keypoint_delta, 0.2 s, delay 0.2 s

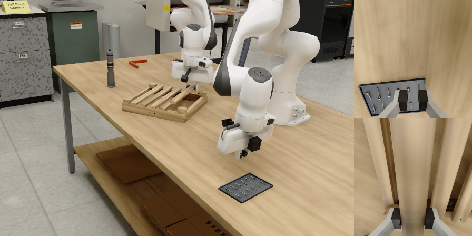R 84 567 1748, 0 100 0, -91 0 41, 28. L 224 582 1112, -7 99 13, 83 -1 55, 14. Camera 658, 1 38 92, 100 -3 0

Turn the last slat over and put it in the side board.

R500500500475500511525500489 L517525470513504473519503465
